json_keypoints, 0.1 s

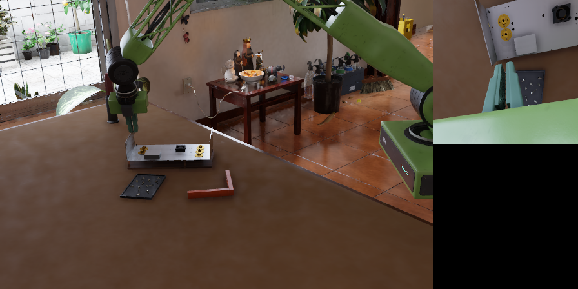R 948 -131 129, 1 -28 -96, -100 -2 0, 5. Base. Camera 608 1386 725, 5 -92 -39, -100 -4 -4
{"arm": {"points": [946.9, -96.7, 244.1, 960.4, -130.5, 129.1, 935.4, -131.1, 129.1]}, "base": [0.0, 0.0, 0.000]}

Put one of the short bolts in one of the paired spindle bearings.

{"arm": {"points": [946.8, -144.9, 224.6, 957.2, -159.6, 105.5, 936.7, -159.7, 105.5]}}
